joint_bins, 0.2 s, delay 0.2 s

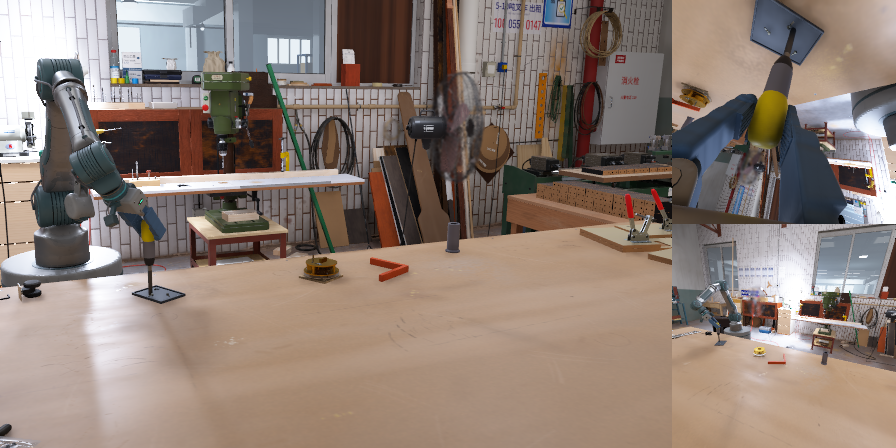R joints -7 22 103 33 82 -135, 442 189 163, -42 49 -77, -77 -64 1, 34. Torso joints 5. Base. Camera 2053 -35 534, -89 41 -22, 42 91 1

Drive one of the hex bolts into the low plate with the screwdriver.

128 129 126 128 128 128 0 128 128 128 128
